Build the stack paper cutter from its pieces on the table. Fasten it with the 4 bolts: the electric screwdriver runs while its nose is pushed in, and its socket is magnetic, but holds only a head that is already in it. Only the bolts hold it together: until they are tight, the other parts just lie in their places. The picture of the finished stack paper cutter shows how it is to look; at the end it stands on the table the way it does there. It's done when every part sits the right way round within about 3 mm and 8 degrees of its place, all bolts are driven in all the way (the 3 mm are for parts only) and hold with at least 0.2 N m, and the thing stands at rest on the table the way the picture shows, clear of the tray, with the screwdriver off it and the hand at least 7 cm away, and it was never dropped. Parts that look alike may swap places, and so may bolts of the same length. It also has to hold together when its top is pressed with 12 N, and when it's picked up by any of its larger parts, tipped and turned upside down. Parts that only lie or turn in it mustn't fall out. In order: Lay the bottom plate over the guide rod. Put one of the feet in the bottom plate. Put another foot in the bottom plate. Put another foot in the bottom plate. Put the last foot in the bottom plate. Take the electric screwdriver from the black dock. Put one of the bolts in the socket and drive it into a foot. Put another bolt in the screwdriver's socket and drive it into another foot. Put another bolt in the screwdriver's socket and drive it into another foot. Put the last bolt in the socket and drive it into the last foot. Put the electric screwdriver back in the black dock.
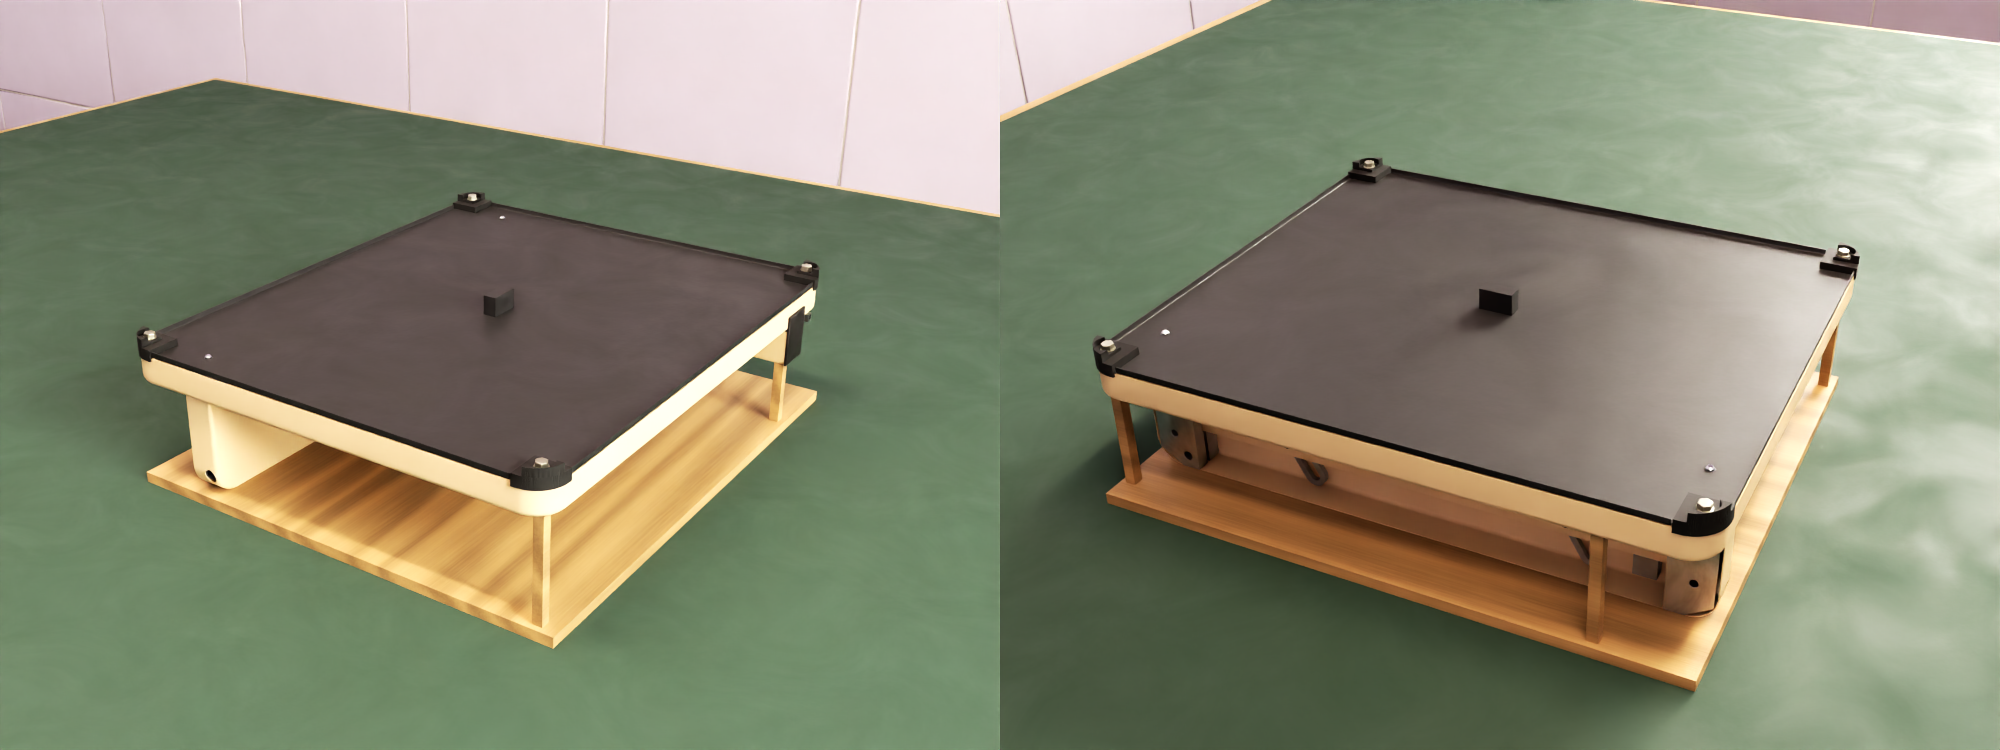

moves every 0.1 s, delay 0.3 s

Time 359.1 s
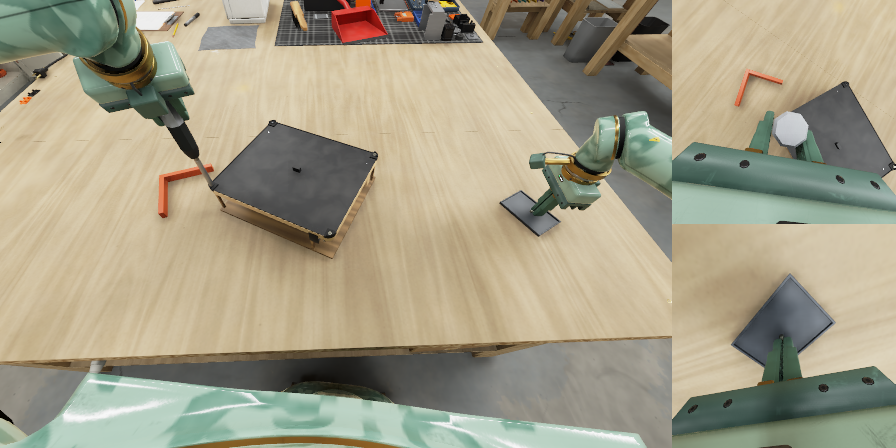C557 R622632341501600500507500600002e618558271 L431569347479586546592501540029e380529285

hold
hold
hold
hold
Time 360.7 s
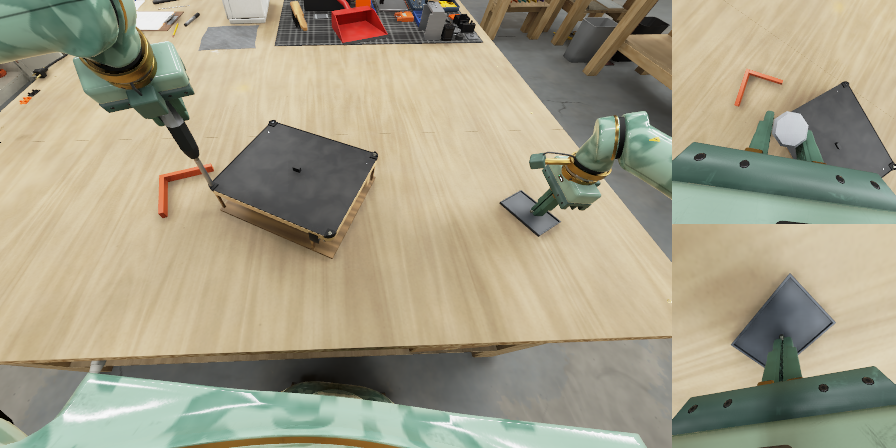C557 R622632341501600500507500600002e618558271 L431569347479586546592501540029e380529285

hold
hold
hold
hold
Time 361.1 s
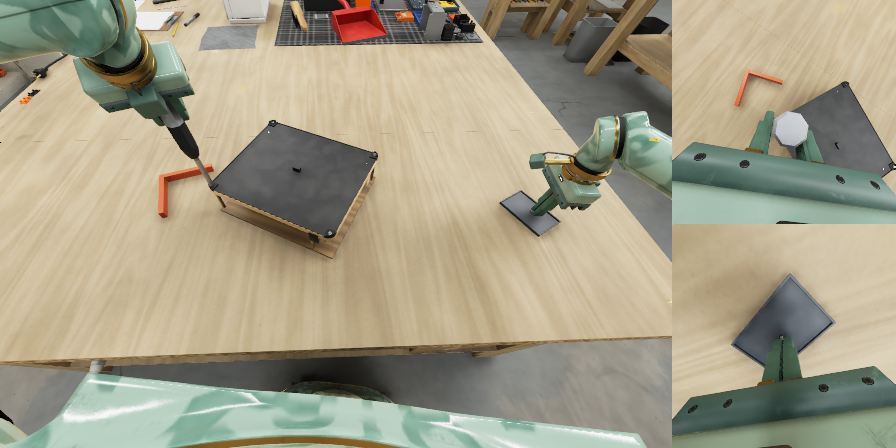C557 R622632341501600500507500600002e618558271 L431569347479586546592501540029e380529285

hold
hold
hold
hold
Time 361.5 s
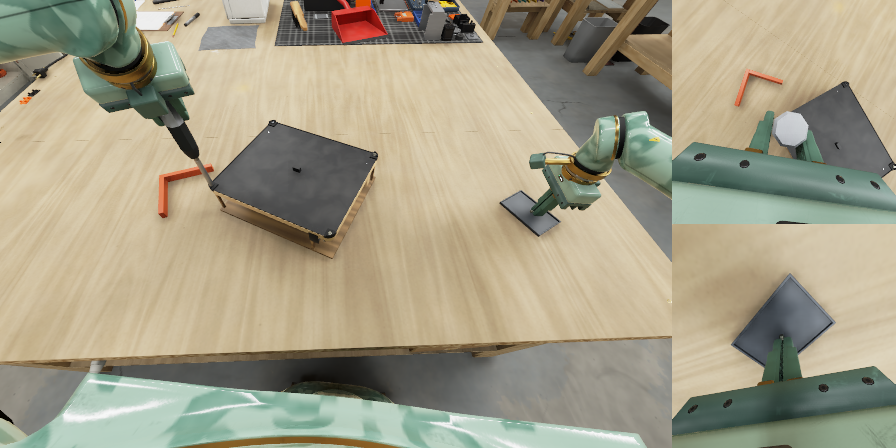C557 R622632341501600500507500600002e618558271 L431569347479586546592501540029e380529285

hold
hold
hold
hold
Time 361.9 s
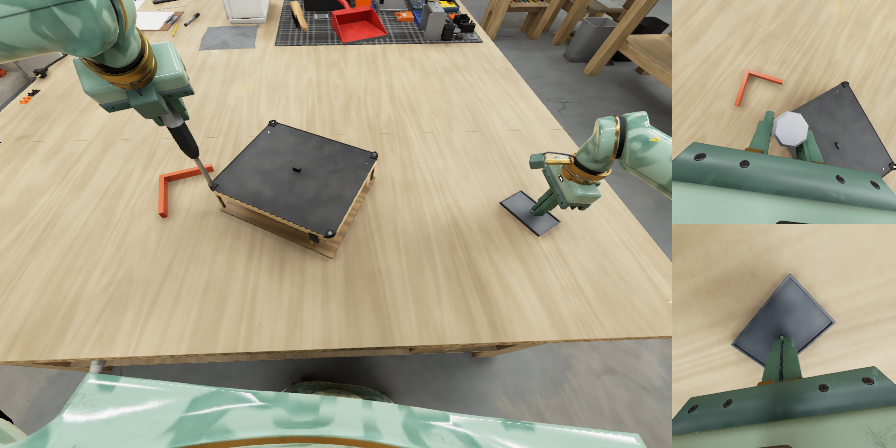C557 R622632341501600500507500600002e618558271 L431569347479586546592501540029e380529285

hold
hold
hold
hold
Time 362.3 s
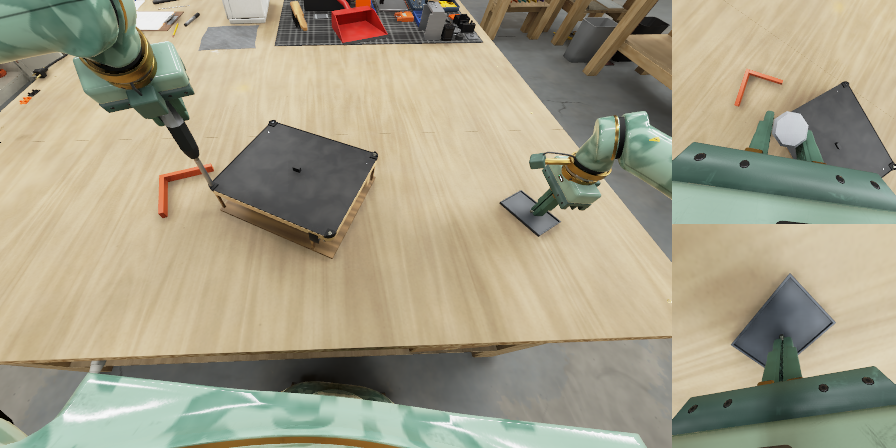C557 R622632341501600500507500600002e618558271 L431569347479586546592501540029e380529285

hold
hold
hold
hold
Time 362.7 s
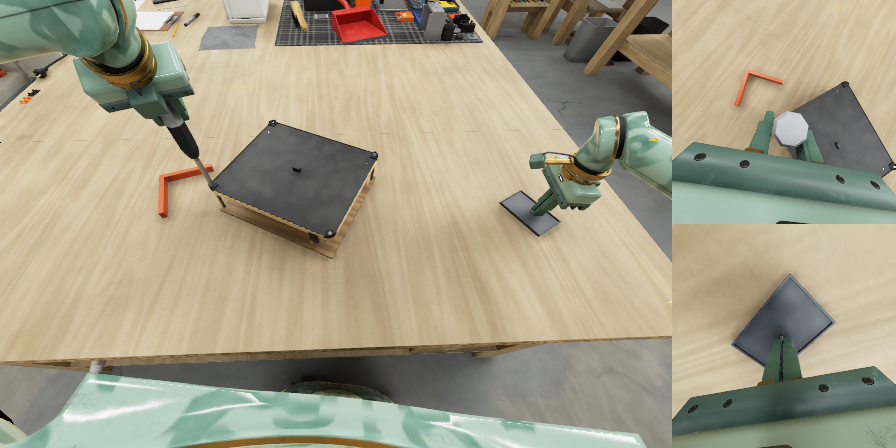C557 R622632341501600500507500600002e618558271 L431569347479586546592501540029e380529285

hold
hold
hold
R500500501
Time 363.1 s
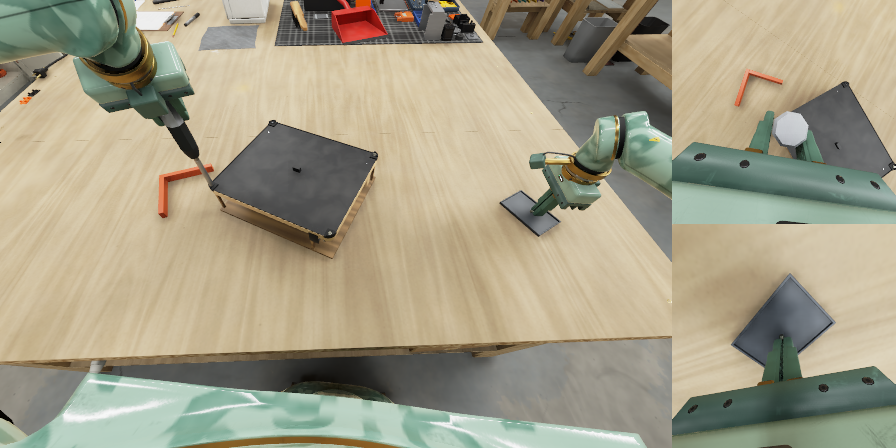C557 R622632341501600500507500600002e618558271 L431569347479586546592501540029e380529285

R500497501 L499505501
R500493501 L499501501
R499486500 L501493500
R497480499500500501500 L504484499500501499500
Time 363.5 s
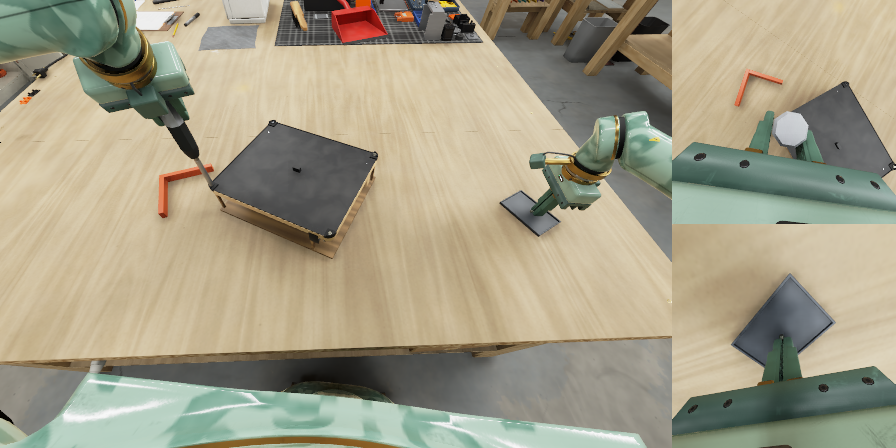C557 R622632341501600500507500600002e618558272 L431569347479586546592501540029e380529285

R488478497500500503500 L513478498500503497500
R478479495501500507500 L523475497500505495500
R464483494502501511500 L534477496500507493500
R453487493502502514500 L544480495500510491500
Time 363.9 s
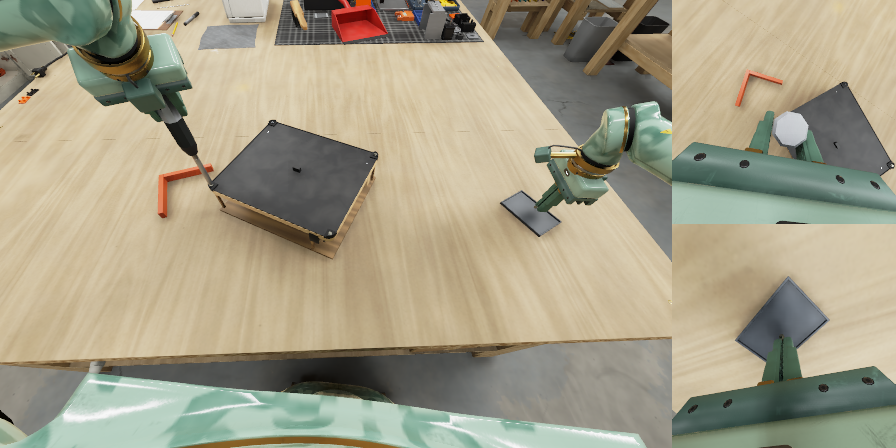C557 R621625341500600500507500600002e621555269 L432565347481587546592500539029e381526285

R446491493502502516500e505511491 L550482493500512490500
R444493494502502518500 L553483492500512490500
R442494494502502518500 L555488491500512489500
R440493494503502518500 L556493491501513489500
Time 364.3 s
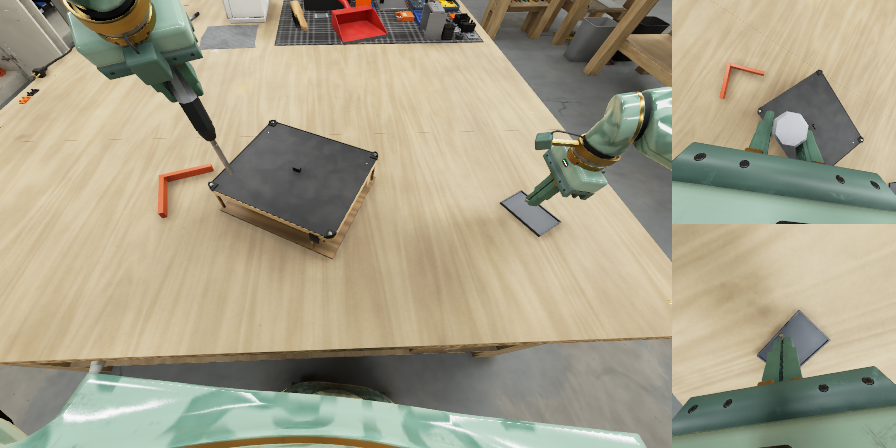C557 R604618339485599503509498600002e623556265 L448556345496588546596490528029e387522290

R440493493503502518500 L554502491502512489500
R439493493502501519500 L553508492502512488500
R440493493502501519500 L553514493502512488500
R440492493502502519500 L555517493503512488500
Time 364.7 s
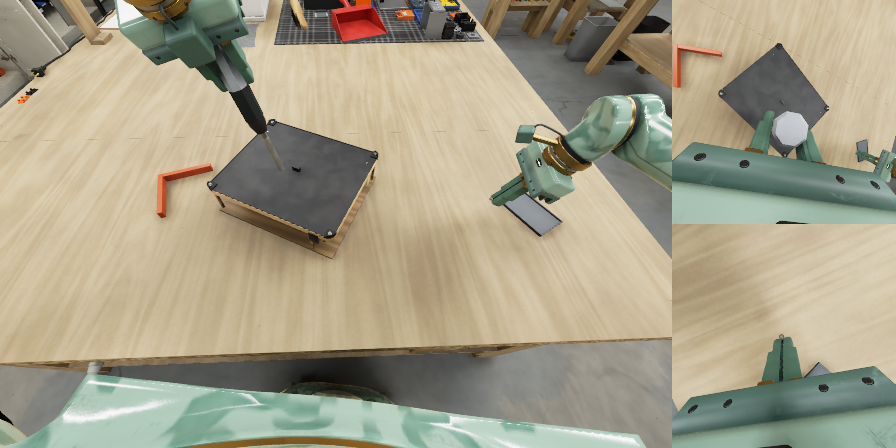C557 R580614337461592507512497599002e623561263 L471551342518587546596475510029e395522297

R441492493502502518500 L552517493504511489500
R442492492502501518500 L544514493503510490500
R445491493502501517500 L532510495502508492500
R452491494502502516500 L521505496502505494500
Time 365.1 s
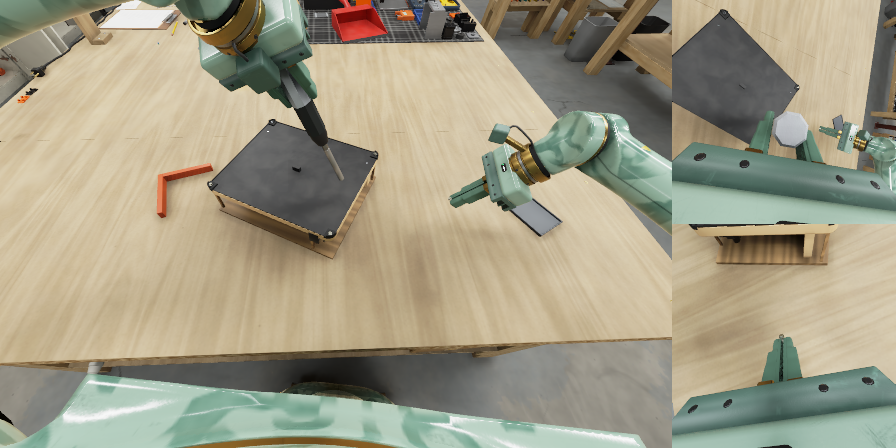C557 R555611334439579511515498599002e620569262 L494557339539581544591460493029e404531303

R463493495501501512500 L511502497
R475495495501501508500 L504501498
R487497497501501504500 L501500499
R495499498500500502500
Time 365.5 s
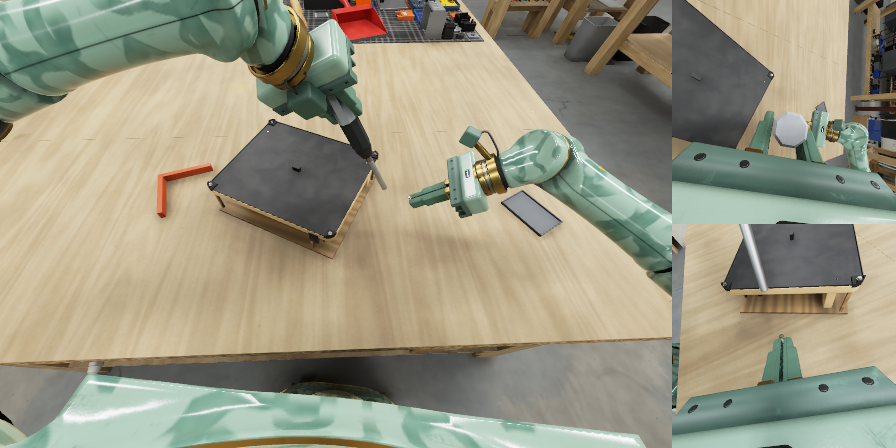C557 R534607331423563514517499599002e615577262 L506561337551575542586451483029e408537306

hold
R500500500
hold
hold
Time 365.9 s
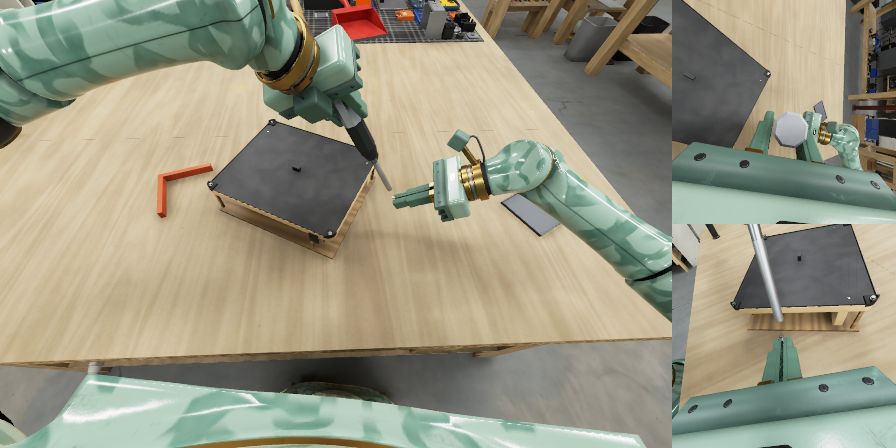C557 R529606330420558514517500598002e614579262 L507562337551575542586451483029e408537306

L500498499500500499500
hold
hold
hold
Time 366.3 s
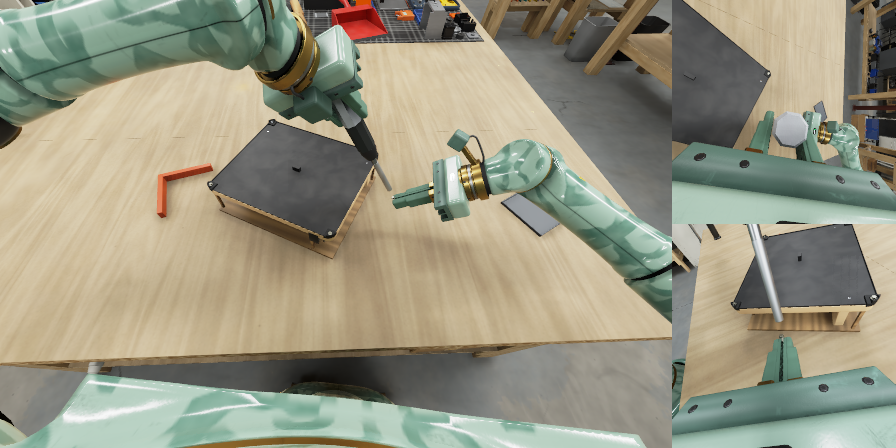C557 R529606331420558514517500598002e614579262 L507562337551575542586451483029e408537306

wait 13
L499499499
hold
hold
hold
hold
hold
R500499499501500500506
R499496500
R497492501
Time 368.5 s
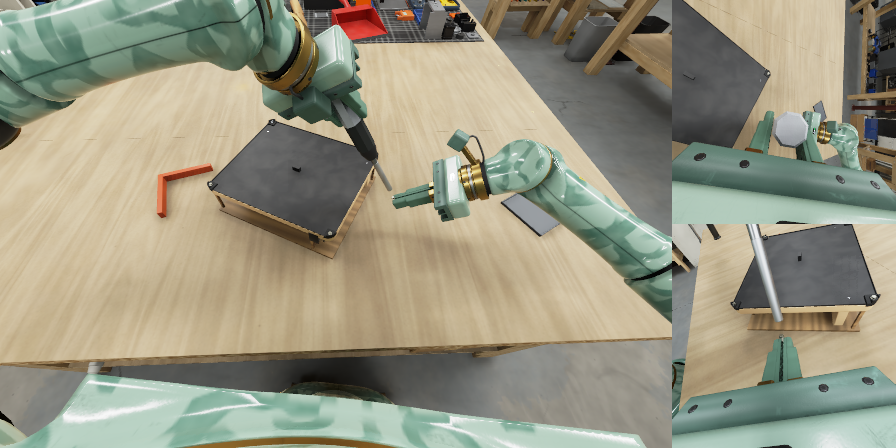C557 R529606331420558514517500598002e614579262 L506562337551575542585451483029e408537306

R495490501
R494489501
R495490501
R497492501
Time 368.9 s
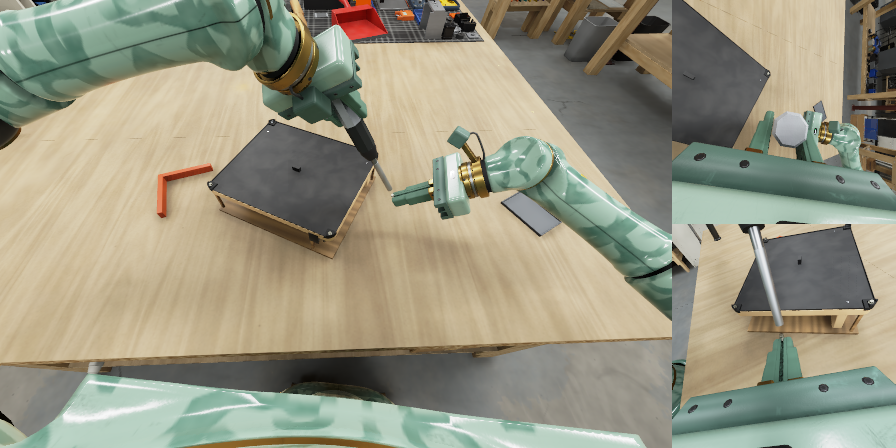C557 R528604331420558514517499598002e614578263 L506562337551575542585451483029e408537306

R497493500
R496490500
R495489500
R495490500501499501506
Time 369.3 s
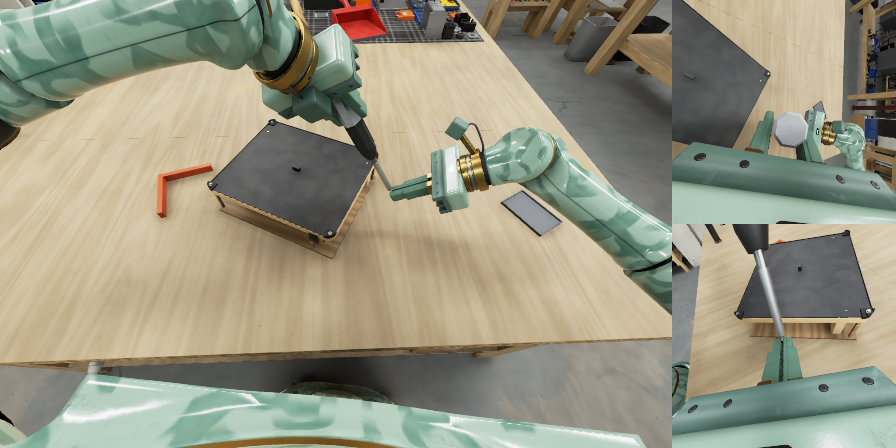C557 R526601332420559515518499598002e613577264 L506561337551575542585451483029e408537306

R496492500
hold
R498494499
R498496499501500502506
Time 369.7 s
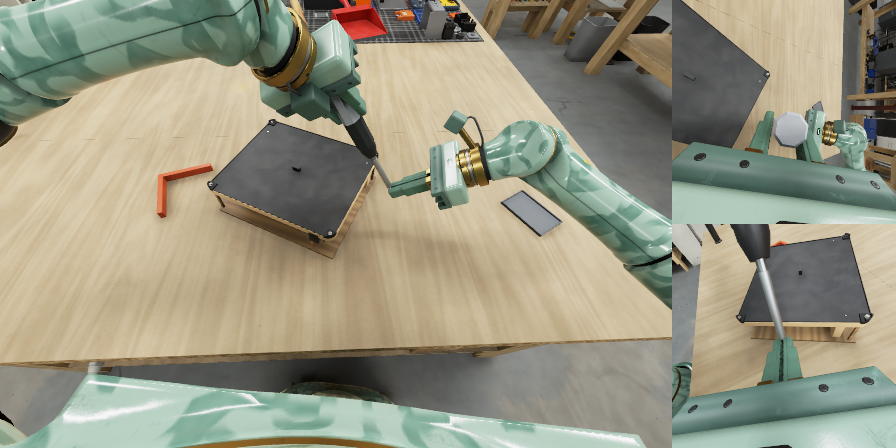C557 R525599332421560514517499599002e613576266 L506561337552575542585450483029e407537306

R499497499
R501499499
R501501499
R501502499
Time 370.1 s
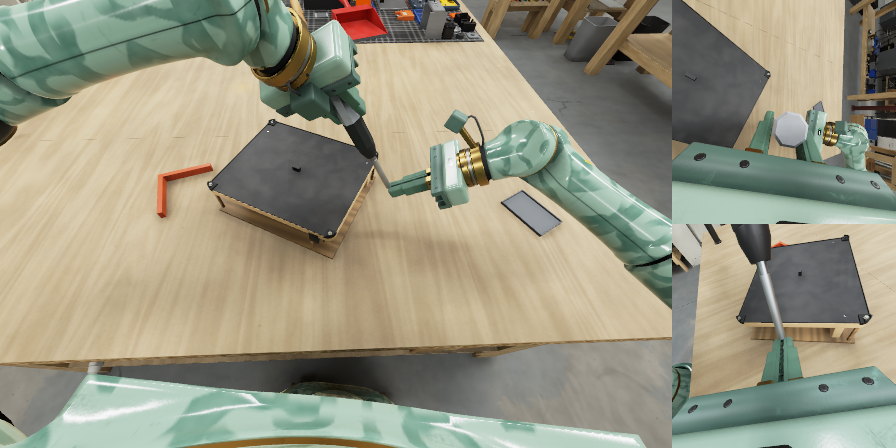C557 R526599332421559515518499598002e613576265 L506561337551575542585451484028e408537306

R501501499
hold
hold
hold
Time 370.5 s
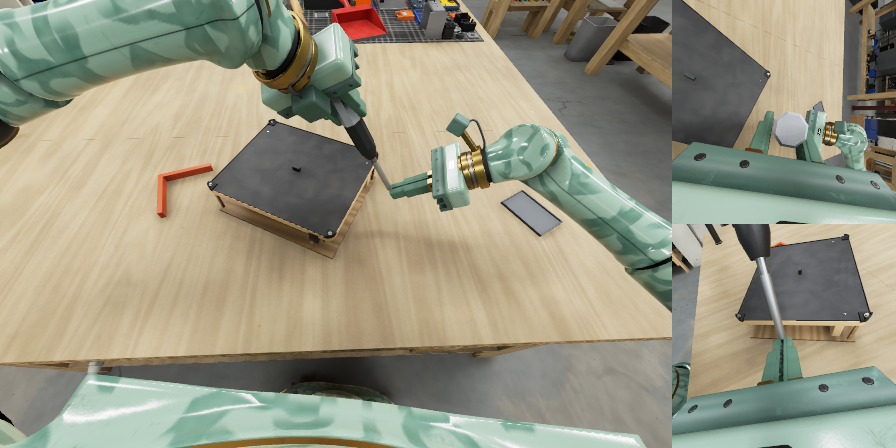C557 R526600332420558515517499598002e613577264 L506562337551575542585451483028e408537306

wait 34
R500499499500500500514
R499500499500500500506
hold
R500500500
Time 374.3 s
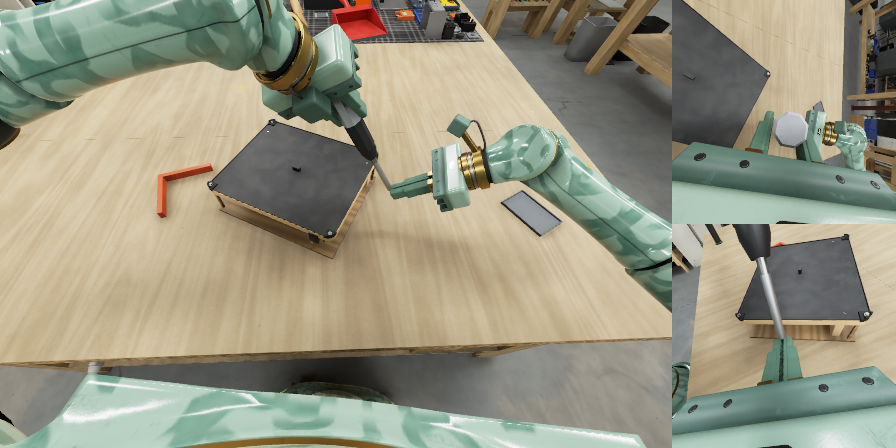C557 R526600332420558515517498598003e613577264 L506562337552575542585450483028e408537306

hold
hold
hold
R502499499
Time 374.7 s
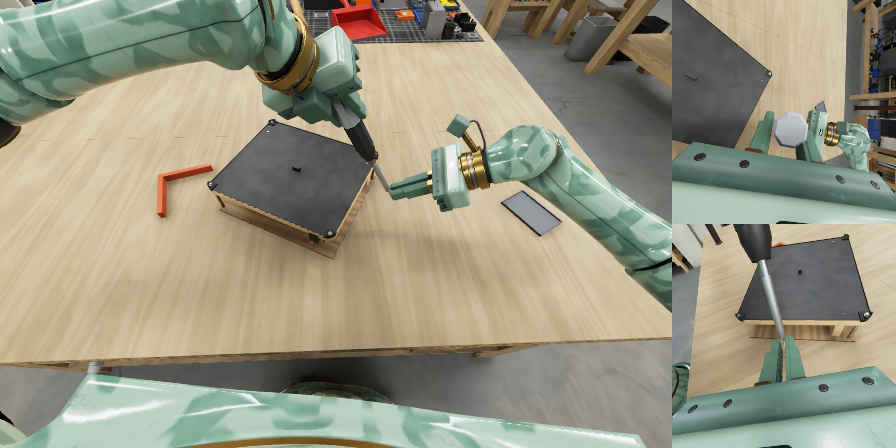C557 R526600332420558515517498598007e613577264 L506562337550575542586452483028e408537306

R505499498
R512495497 L499496500
R520491497 L497494501
R525487496 L492491506501500501500
R525486495 L486489512501500503500
